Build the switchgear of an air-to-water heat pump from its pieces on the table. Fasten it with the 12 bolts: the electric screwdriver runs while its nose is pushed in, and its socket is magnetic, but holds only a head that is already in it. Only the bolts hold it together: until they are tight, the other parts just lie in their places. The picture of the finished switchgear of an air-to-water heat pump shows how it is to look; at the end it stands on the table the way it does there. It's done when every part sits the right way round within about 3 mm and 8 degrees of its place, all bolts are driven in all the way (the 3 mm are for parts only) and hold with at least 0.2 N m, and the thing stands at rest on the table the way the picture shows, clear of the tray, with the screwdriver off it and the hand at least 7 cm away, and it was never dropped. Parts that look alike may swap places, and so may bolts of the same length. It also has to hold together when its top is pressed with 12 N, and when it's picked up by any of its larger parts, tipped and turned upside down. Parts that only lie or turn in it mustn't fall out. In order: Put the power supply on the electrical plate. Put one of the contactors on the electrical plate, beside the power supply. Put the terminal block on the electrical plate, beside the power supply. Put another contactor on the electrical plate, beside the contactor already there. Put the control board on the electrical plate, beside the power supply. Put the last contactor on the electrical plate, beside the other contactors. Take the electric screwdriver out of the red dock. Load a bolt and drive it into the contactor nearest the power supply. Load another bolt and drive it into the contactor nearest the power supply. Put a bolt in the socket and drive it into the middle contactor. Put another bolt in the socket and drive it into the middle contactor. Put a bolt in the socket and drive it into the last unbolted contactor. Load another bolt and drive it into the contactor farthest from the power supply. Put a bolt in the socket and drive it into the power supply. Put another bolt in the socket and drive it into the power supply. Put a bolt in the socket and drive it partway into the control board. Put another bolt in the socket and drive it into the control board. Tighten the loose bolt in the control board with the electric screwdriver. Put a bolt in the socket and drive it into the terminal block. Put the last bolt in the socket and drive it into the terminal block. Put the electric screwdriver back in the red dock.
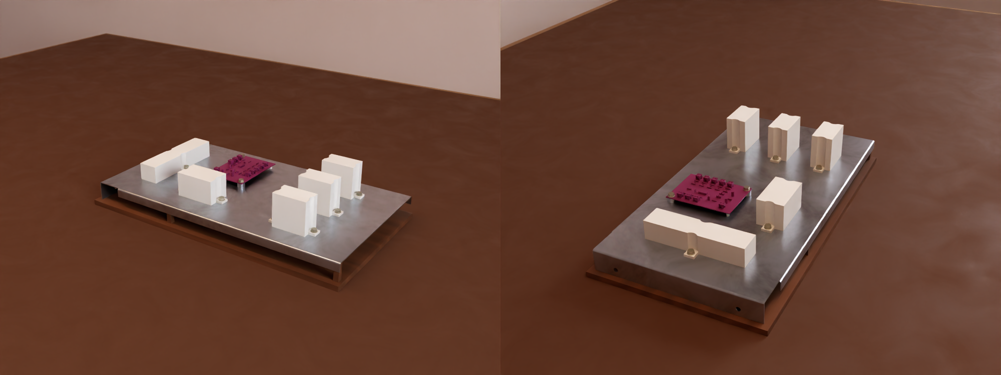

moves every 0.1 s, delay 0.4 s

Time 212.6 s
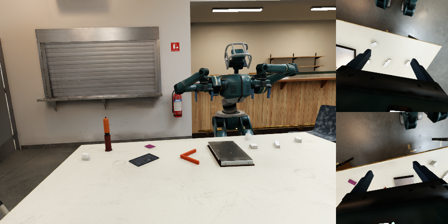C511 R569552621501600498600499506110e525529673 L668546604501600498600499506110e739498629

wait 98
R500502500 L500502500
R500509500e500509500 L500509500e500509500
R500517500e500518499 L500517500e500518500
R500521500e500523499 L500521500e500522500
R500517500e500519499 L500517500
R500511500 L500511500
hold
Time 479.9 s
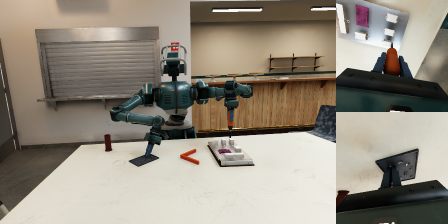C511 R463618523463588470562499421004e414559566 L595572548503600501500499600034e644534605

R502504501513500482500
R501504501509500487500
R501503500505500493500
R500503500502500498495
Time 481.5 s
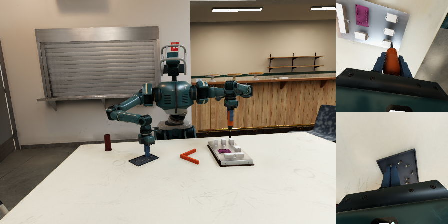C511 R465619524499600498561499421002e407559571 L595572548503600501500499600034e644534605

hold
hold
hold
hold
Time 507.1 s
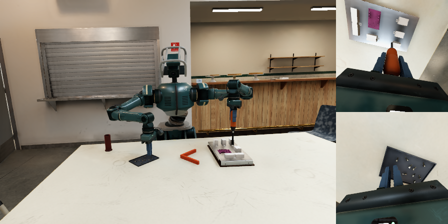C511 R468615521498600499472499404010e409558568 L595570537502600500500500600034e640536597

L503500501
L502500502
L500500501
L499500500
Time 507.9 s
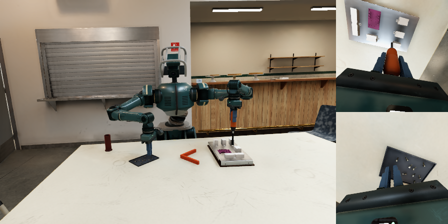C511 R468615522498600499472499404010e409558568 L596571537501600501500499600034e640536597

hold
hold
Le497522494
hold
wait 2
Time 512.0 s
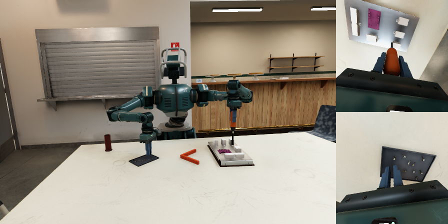C511 R467614521498600500451499413010e408560569 L595571537502600501500499600034e639542595

R493496497500548500500
R493498497500546501500
R493502498500541501500
R494505498500534500500
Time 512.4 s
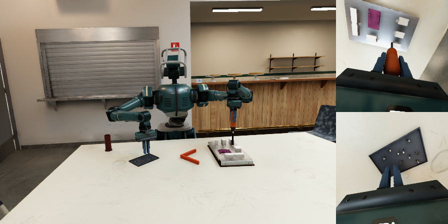C511 R463612520499600501408499461010e407561570 L595571537502600501500499600034e639542595

R495509499500523500500
R497511499500512500500
R499508500500505500500
hold
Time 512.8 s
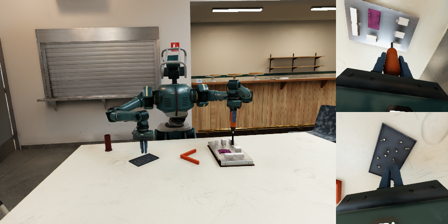C511 R460611519499600502403499526010e407562571 L595571537502600501500499600034e639542595

R501500500
hold
hold
hold
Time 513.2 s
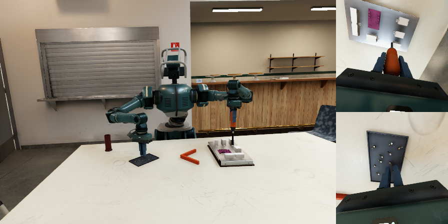C511 R459615519500600503412499547010e406563572 L595571537502600501500499600034e639542595

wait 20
R500501500500497500500 L500501500
R500503500500491500500 L499501500
R499504500500486500500 L499502500
R499505500500484500500 L500504500
R499507500500487500500 L500506500
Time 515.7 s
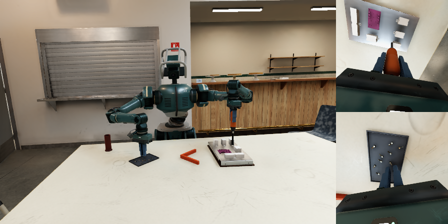C511 R459615519500600503412499547010e406563572 L595571537502600501500499600034e639542595

R499508500 L500508500
R499506499 L500507500
R500503499
hold
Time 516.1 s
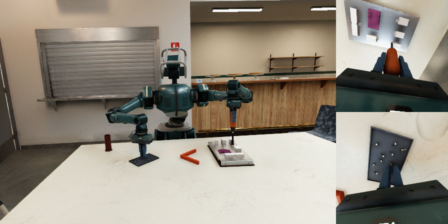C511 R459616519500600502405499531010e406564572 L595571537503600501500499600034e639542595

hold
R501500500500500500503
R500500500500500500503
R500500499500500500497
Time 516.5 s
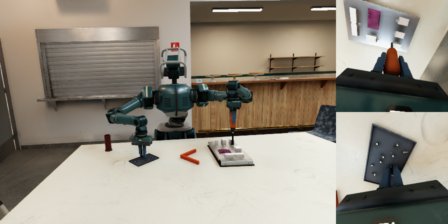C511 R458619519500600502403499526010e406564572 L595572537503600501500499600034e639542595

hold
hold
R500500499
R500500498
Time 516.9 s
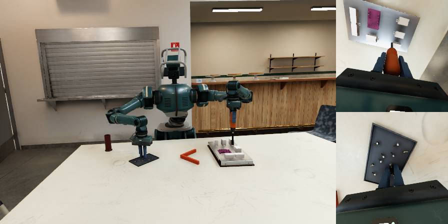C511 R459619519500600502403499526013e406564572 L595572537503600501500499600034e639542595

R500501497
hold
R500501499
R500501499500500500495
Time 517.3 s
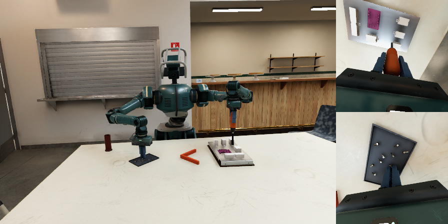C511 R459619518500600502403499526004e406564572 L595572537503600501500499600034e639542595

hold
hold
hold
hold
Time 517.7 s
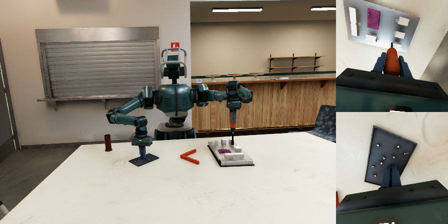C511 R459619518500600502403499526004e407564572 L595572537503600501500499600034e639542595

hold
hold
hold
hold
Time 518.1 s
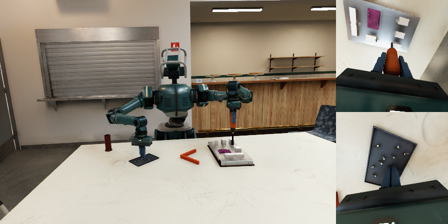C511 R458619518500600502403499526002e407564572 L595572537503600501500499600034e639542595

hold
hold
hold
hold
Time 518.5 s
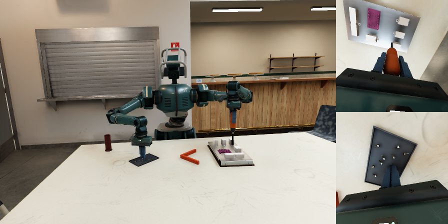C511 R458619518500600502403499526002e407564572 L595572537503600501500499600034e639542595

hold
hold
hold
hold
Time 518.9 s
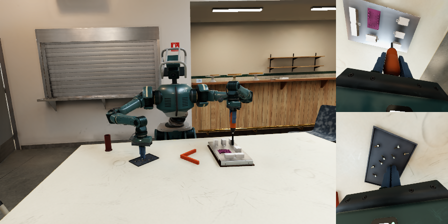C511 R458619518500600502403499526002e407564572 L595572537503600501500499600034e639542595

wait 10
L500500499
L500497499
L500497499
hold
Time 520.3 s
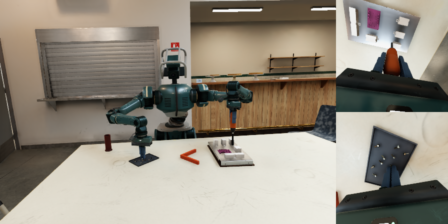C511 R458619518500600502403499526002e407564572 L595572537503600501500499600034e639542595

hold
hold
hold
hold
